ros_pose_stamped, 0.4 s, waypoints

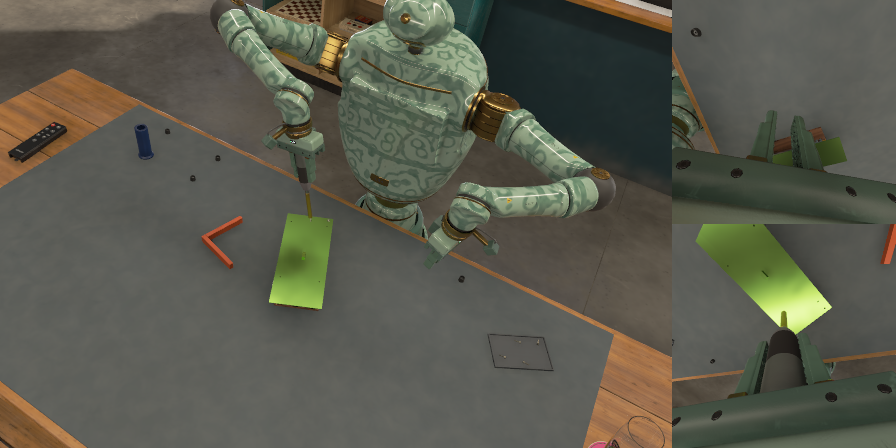R 414 -100 1031, 0 20 -98, -9 -98 -20, 33. L 446 275 991, -1 -20 -98, 98 -21 3, 18. Base. Camera 1310 432 1930, -63 -30 -71, -51 85 9
right_pose: {position: {x: 0.4145, y: -0.0999, z: 1.0306}, orientation: {x: -0.994, y: 0.043, z: 0.003, w: 0.102}}
right_gripper: {position: 0.0330}
left_pose: {position: {x: 0.4463, y: 0.2751, z: 0.9914}, orientation: {x: 0.776, y: 0.624, z: -0.065, w: 0.074}}
left_gripper: {position: 0.0180}
base: {forward: 0.0000, left: 0.0000, turn_left: 0.000}

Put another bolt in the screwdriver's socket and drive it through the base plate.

right_pose: {position: {x: 0.3959, y: -0.1466, z: 1.0092}, orientation: {x: -1.000, y: 0.004, z: 0.008, w: 0.006}}
right_gripper: {position: 0.0234}
left_pose: {position: {x: 0.4402, y: 0.3244, z: 1.0209}, orientation: {x: 0.793, y: 0.609, z: 0.002, w: 0.000}}
base: {forward: 0.0000, left: -0.0004, turn_left: 0.000}
